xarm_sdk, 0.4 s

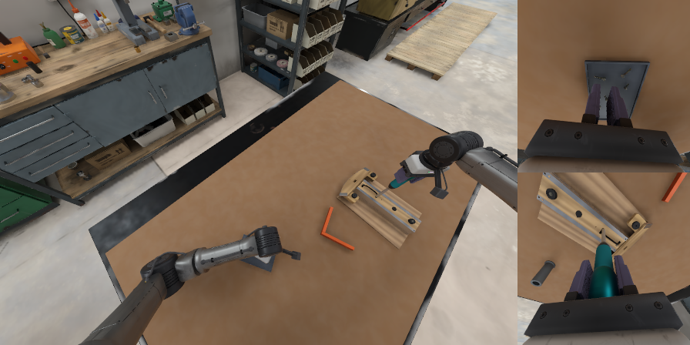R 517 -513 228, 2 0 -100, -1 100 0, 34. L 306 -28 42, 0 0 -100, -88 47 0, 14. Base. Head 0 60. Camera 227 0 761, 50 0 -87, 0 -100 0
right.set_servo_cartesian([516.9, -513.4, 228.5, 180.0, 1.0, -179.7])
right.set_gripper_position(307)
left.set_servo_cartesian([305.9, -27.7, 42.2, 179.9, 0.0, -118.3])
left.set_gripper_position(129)
base.move(0.0, 0.0, 0.0)
head.move(0.1, 59.9)

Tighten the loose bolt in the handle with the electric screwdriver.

right.set_servo_cartesian([516.7, -513.8, 227.3, 180.2, 1.1, -179.7])
right.set_gripper_position(0)
left.set_servo_cartesian([305.7, -27.4, 42.3, 179.9, 0.0, -118.3])
